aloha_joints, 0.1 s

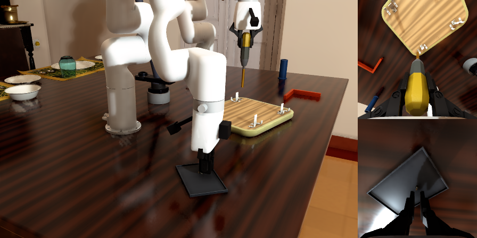R joints -25 12 3 138 -1 30 153, 454 -489 39, 0 0 -100, -10 99 0, 11. L joints 26 -24 10 133 4 70 -21, 341 113 269, 1 0 -100, -81 -58 -1, 31. Camera 766 -1201 454, -45 82 -35, 88 48 0
[0.451, -0.423, 0.181, 2.328, 0.069, 1.226, -0.361, 0.35, -0.444, 0.208, 0.058, 2.409, -0.021, 0.525, 2.672, 0.12]

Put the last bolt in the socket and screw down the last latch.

[0.451, -0.423, 0.181, 2.325, 0.069, 1.229, -0.360, 0.00, -0.433, 0.224, 0.040, 2.410, -0.015, 0.508, 2.751, 0.12]
